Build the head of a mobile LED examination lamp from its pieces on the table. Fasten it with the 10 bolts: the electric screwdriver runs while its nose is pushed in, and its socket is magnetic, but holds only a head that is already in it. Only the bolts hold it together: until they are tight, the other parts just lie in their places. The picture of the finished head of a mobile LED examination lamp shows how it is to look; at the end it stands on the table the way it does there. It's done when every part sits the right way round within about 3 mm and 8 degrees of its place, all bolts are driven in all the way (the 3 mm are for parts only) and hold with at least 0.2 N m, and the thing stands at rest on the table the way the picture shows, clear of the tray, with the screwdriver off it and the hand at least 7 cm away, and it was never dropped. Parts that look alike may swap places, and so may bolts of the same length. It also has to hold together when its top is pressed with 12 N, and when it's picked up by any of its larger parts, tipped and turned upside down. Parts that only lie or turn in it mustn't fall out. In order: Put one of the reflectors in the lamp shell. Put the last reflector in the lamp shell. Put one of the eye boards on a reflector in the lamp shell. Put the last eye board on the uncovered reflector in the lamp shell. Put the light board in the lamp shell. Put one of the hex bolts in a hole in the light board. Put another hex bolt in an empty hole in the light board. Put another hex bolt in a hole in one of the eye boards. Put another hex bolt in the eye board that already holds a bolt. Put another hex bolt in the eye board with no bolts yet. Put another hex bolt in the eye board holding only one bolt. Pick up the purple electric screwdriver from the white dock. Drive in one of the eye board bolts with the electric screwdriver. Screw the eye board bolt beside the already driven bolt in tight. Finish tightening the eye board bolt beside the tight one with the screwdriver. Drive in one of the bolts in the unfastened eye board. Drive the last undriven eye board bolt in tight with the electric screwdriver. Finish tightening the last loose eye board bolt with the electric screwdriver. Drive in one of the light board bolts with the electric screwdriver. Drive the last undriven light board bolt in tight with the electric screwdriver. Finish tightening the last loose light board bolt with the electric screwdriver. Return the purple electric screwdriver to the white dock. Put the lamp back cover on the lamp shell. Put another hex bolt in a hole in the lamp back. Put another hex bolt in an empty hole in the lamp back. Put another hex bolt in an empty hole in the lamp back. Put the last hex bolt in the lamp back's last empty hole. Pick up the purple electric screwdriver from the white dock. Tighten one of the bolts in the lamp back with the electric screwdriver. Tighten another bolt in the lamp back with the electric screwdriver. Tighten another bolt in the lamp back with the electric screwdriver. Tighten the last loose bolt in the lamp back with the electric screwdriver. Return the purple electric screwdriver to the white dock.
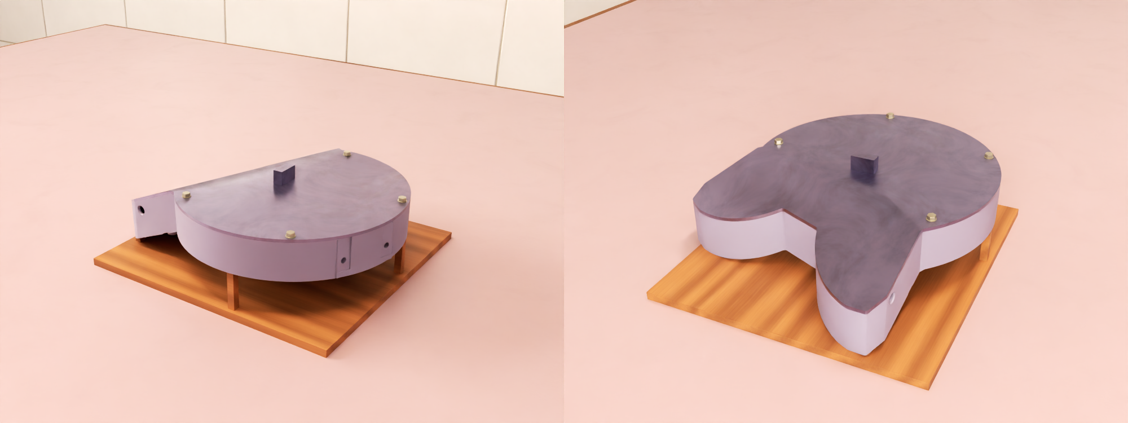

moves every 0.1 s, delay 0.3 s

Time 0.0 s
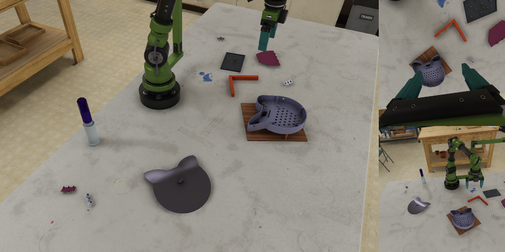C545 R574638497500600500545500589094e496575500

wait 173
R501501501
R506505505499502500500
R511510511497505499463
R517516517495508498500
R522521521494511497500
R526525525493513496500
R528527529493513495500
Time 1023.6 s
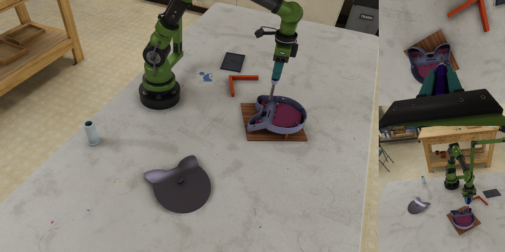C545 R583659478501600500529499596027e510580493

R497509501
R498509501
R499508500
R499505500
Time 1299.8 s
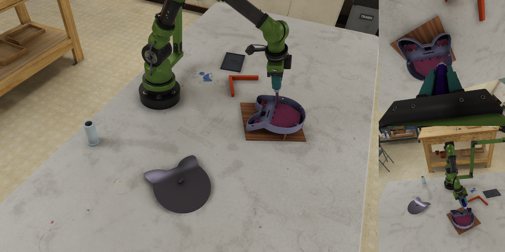C545 R583662469526595517527476593027e502578488

hold
hold
hold
hold
hold
hold
hold
hold
hold
hold
hold
hold
R500500501
hold
hold
R500499500
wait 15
R500500499
R500502499501500500500
R501503499
R501502500
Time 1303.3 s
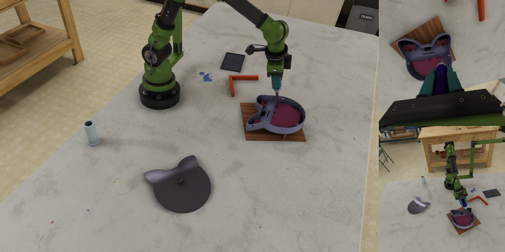C545 R583662469526595517527476593027e502578488

hold
hold
hold
hold
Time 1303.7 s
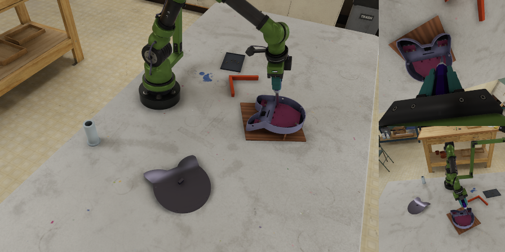C545 R583663469526595518527475593027e503578487

hold
hold
hold
hold
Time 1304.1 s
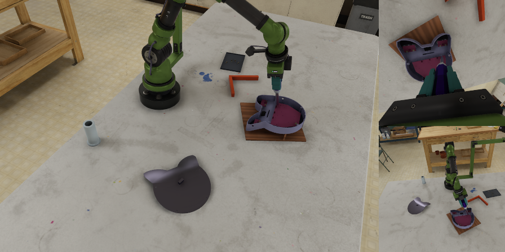C545 R583663469526595518527475593027e503578487

hold
hold
hold
hold
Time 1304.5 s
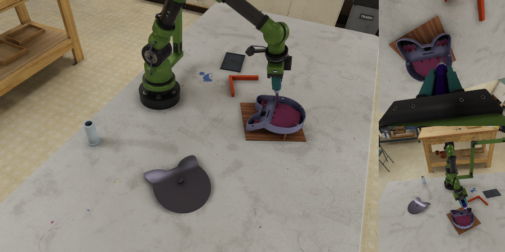C545 R583663469526595518527475593027e503578487

hold
hold
hold
hold
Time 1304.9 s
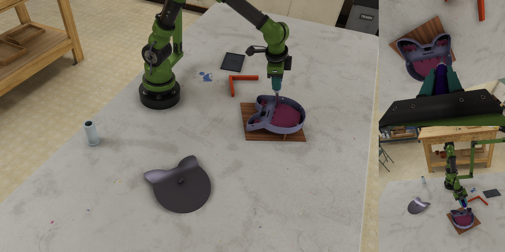C545 R583663469526595518527475593027e503578487

hold
hold
R500502500
hold
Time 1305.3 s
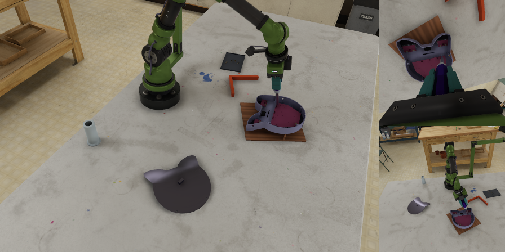C545 R583663469526595518527475593027e503578487

R499501499
R499501499
hold
R499501499
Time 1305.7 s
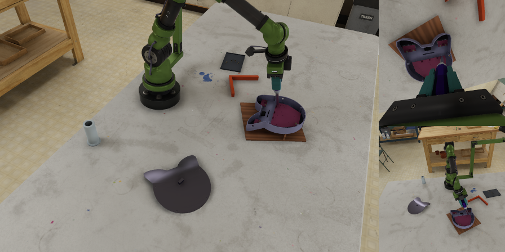C545 R583663469526595518527475593027e503578487

hold
hold
R499501499
hold
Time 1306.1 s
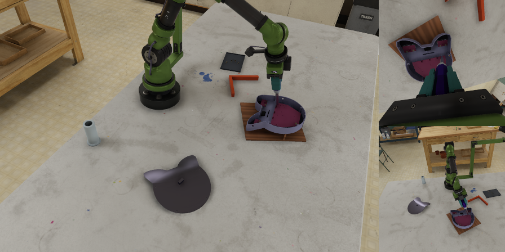C545 R583663469527595518527474593027e502578487

hold
hold
hold
hold
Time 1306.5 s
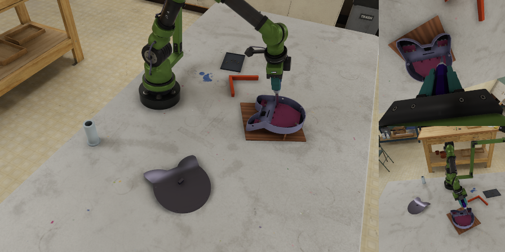C545 R583663469527594519527474593027e502578487

hold
hold
hold
hold
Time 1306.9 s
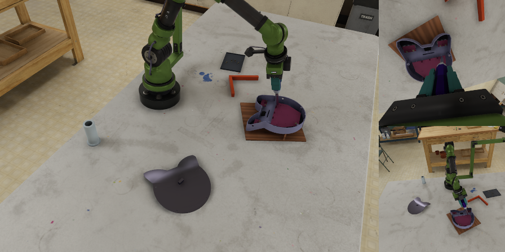C545 R583663469527594519527474593027e502578487

hold
hold
hold
hold
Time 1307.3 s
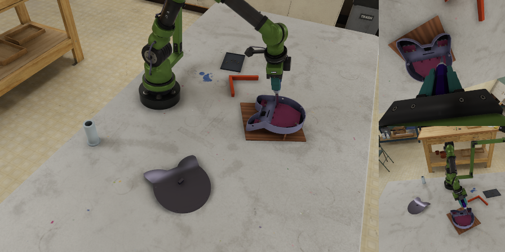C545 R583663469527594519527474593027e502578487

hold
hold
hold
R500502500
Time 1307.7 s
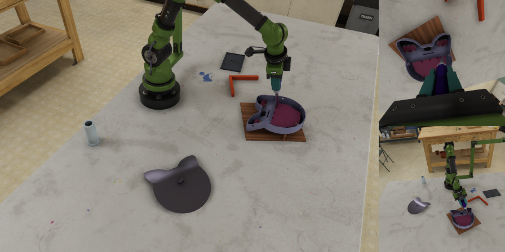C545 R583663469527594519527474593027e502578487

R501503500
R501504500
hold
R500503501
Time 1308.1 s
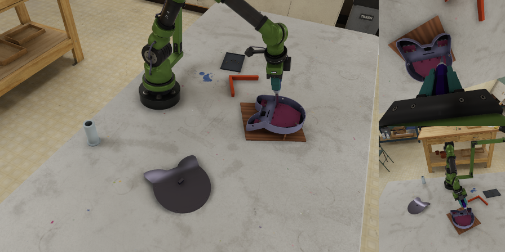C545 R583663469527595519527474593027e502578487

hold
R500502500
hold
R500500499
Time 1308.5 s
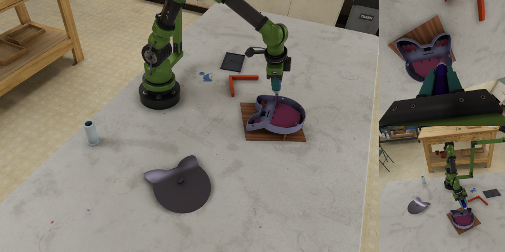C545 R583664469527595519527474593027e503578487

R500499499
hold
hold
hold
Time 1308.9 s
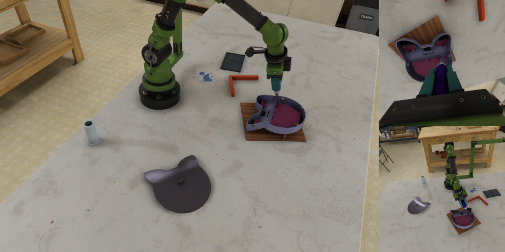C545 R583664469527595519527474593027e502578487

hold
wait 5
R499500500499501500500
hold
hold
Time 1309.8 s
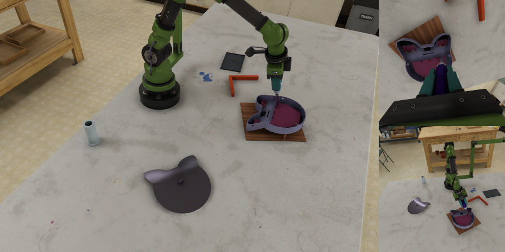C545 R583664469526595519527474593027e503578487

R500500499
hold
hold
hold
hold
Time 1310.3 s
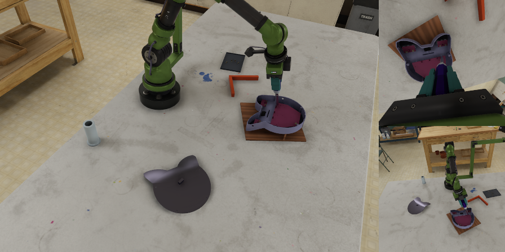C545 R583664469527595518528474593027e502578487

hold
hold
hold
hold
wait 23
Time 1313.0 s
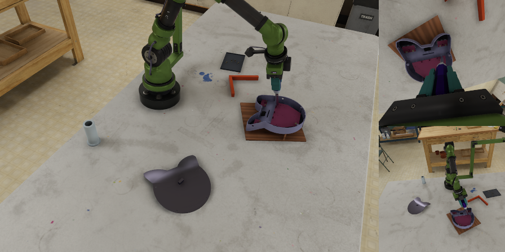C545 R583664469527595518528474593027e502578487

hold
hold
hold
hold
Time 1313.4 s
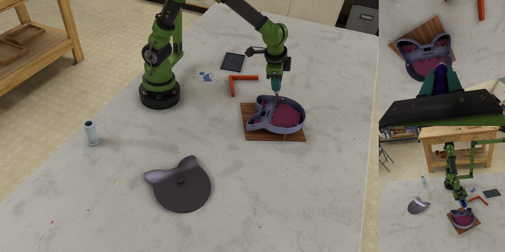C545 R583664469527595518528474593027e502578487

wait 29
R501499500499500502500
R504498502497500504500
R506498504495500506500
R508497506494500507500
R508498506494500507500
R508498506494500507500
R508499506494500507500
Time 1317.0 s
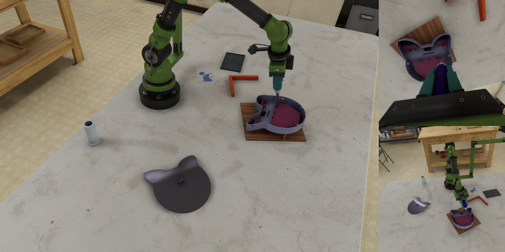C545 R584663470521597515529479594027e505579488

R508499507494500507500
R508500506494500507500
R506500505496500505500
R503500503498500503500
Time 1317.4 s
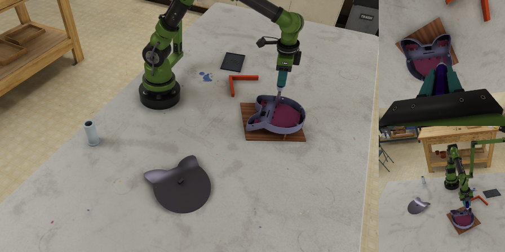C545 R588662473510599506531491595027e511582490

hold
hold
hold
hold
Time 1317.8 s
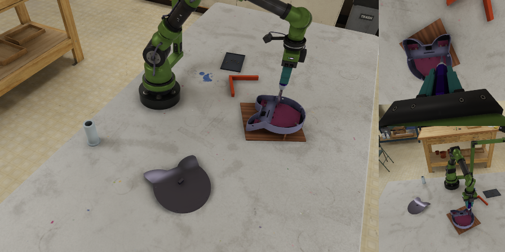C545 R591662475502600500531500595027e516584491

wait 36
R500501500
R500503500
R500505500
hold
R499504500
hold
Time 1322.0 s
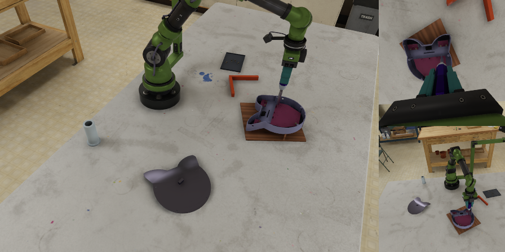C545 R591662475501600500531500595027e517585491

R500504500
hold
R500505500
hold
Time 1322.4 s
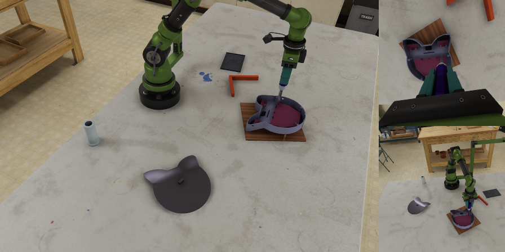C545 R590663475502600500531500595027e516584491

hold
hold
R499505500
hold
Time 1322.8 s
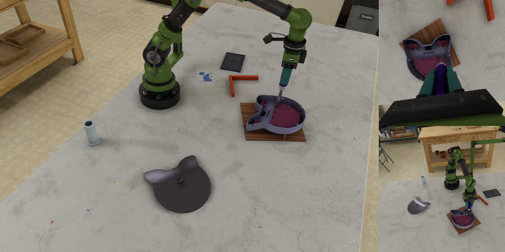C545 R591663475501600500531500595027e517585491

R500505500
hold
R500505500
hold
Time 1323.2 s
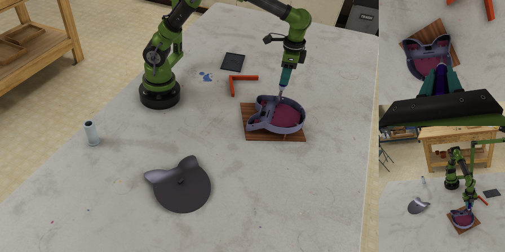C545 R591663475502600500531500595027e517585491

hold
hold
hold
hold
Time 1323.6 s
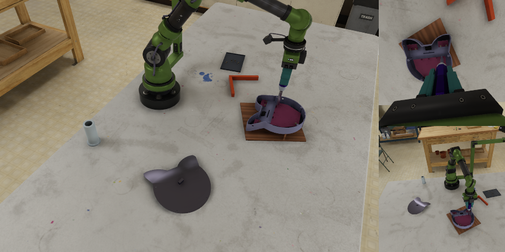C545 R591664475501600500531500595027e517585491

hold
hold
hold
hold
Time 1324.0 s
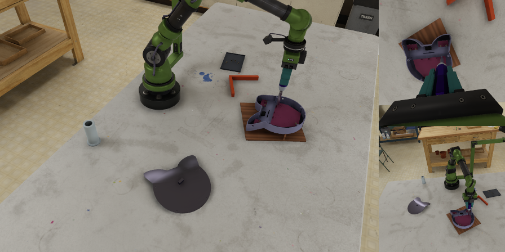C545 R591664475501600500531500595027e517585491

hold
hold
hold
hold
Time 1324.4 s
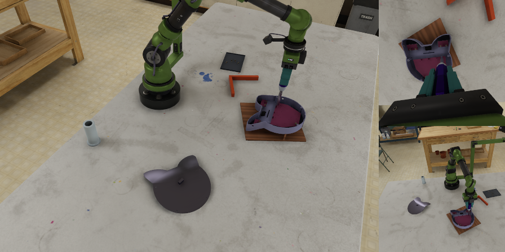C545 R591664475501600500531500595027e517585491

hold
hold
hold
hold
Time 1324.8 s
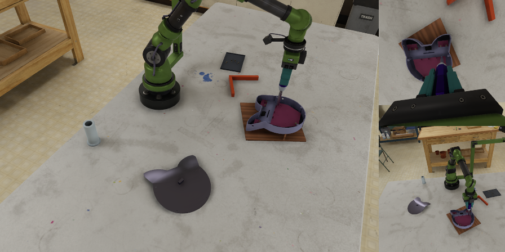C545 R591664475501600500531500595027e517585491

hold
hold
hold
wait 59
R501503499501500501500
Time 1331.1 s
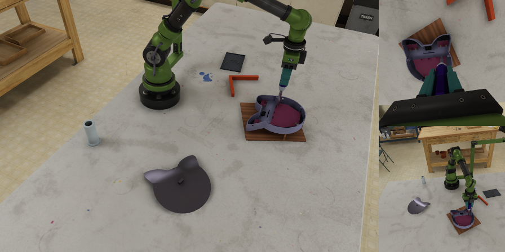C545 R591664475501600500531500595027e517585491

R503501496504500503500
R505501492508500506500
R508503489510500508500
R509504488512500509500
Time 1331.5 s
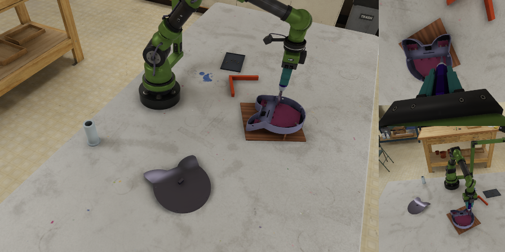C545 R591664475501600500531500595027e518585491

R509505488512500510500
R509505488512500510500
R509506488512500510500
R507505490510501508500
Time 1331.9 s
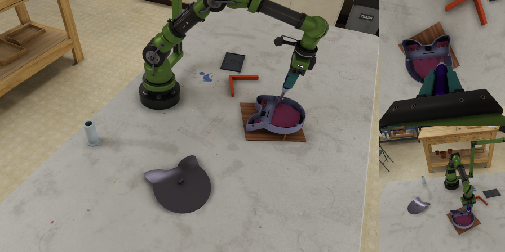C545 R594663470489598515531489594027e527594484

R504501494505501503500
R502496498
R502490499
R501484498
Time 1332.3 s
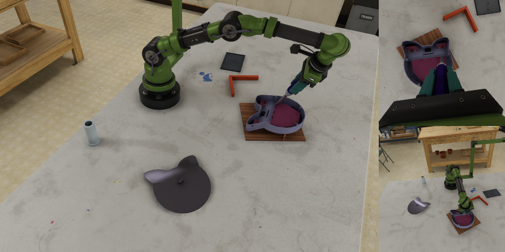C545 R597665466475591532534477591027e539614475

R501480496499501499500
R502480491496503497500
R503485483492504494500
R504488478489505492500
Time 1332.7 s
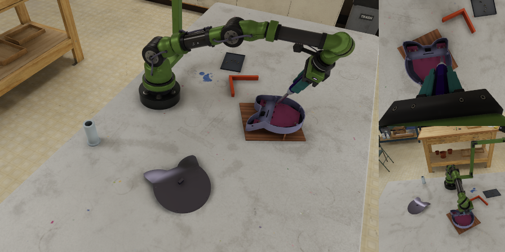C545 R598662465475591533534476591027e541617475

R506490479488506491500
R508492480487506491500
R508493481487506492500
R506495483489505493500
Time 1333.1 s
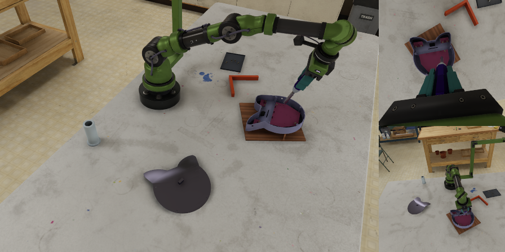C545 R599655459483595526537482591027e538612475

R505500486491504494500
R504506490493503496500
R502510495496502498500
R500510499
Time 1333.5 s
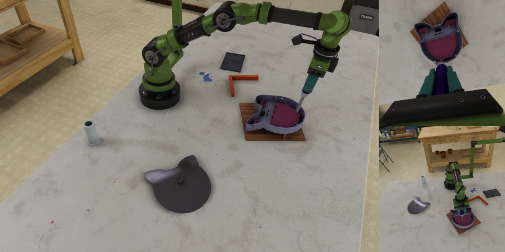C545 R602652451496600508544494590027e533604477

hold
hold
hold
hold
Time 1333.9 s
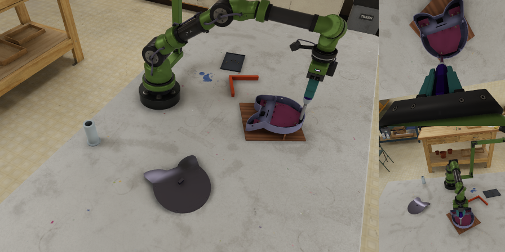C545 R603656447502600499547500588027e531601478

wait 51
R500500500
R496504502
R493509504
R494510503
R497509501
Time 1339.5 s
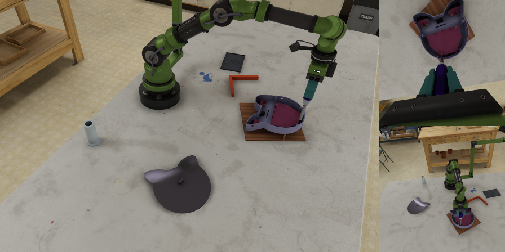C545 R603657447501600499547500588027e531601478

R500505500
hold
R500499500
hold
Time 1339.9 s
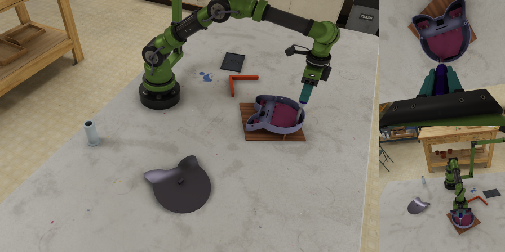C545 R601661448501600500547500588027e529598479

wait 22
R500500500
R500502500
R499504500
R499503500
R500503500
R500502500
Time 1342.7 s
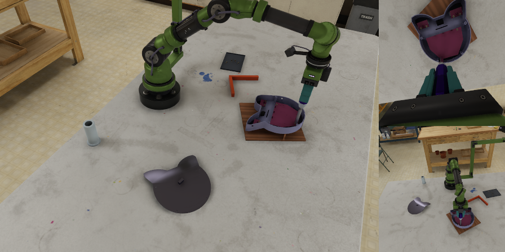C545 R601662448502600500547500588027e529598479

hold
R499503500
hold
hold
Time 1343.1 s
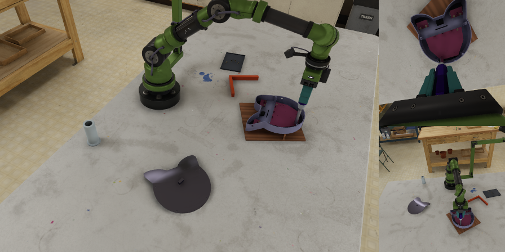C545 R601663448502600500547500588027e529598479

hold
R500503500
R500502500
R500500500
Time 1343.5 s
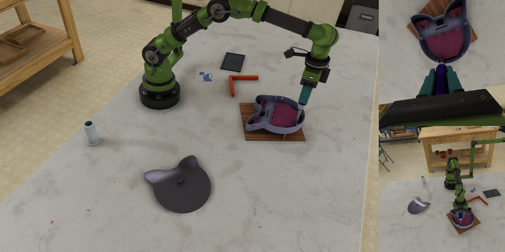C545 R601663448502600500547499588027e529598479

R500499500
hold
hold
hold
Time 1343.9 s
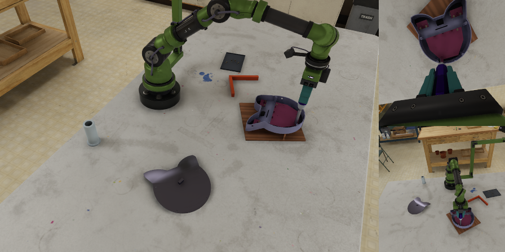C545 R601663448502600500547500588027e529598479

hold
hold
hold
hold
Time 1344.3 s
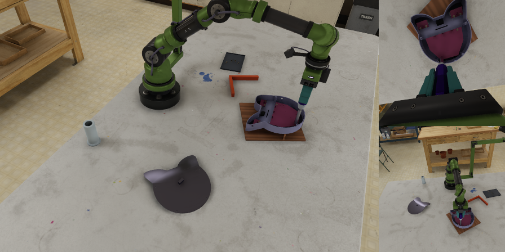C545 R601663448502600500547500588027e529598479

hold
hold
hold
hold
